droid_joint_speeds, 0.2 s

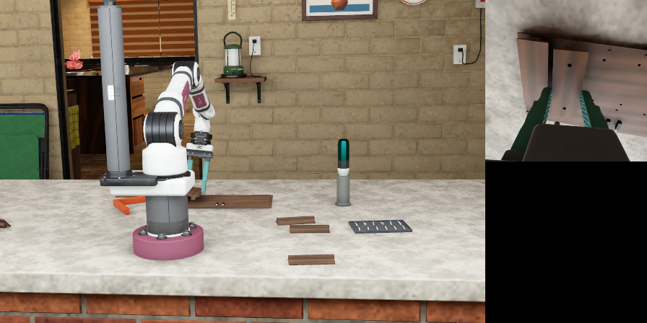R joints 1 62 61 -19 85 -31, 468 17 44, -26 9 -96, 4 -99 -11, 36. Camera -1460 -347 487, 98 11 -18, 11 -99 -2

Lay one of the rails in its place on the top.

[0.00, 0.06, -0.05, 0.00, -0.01, 0.00, 0.61]
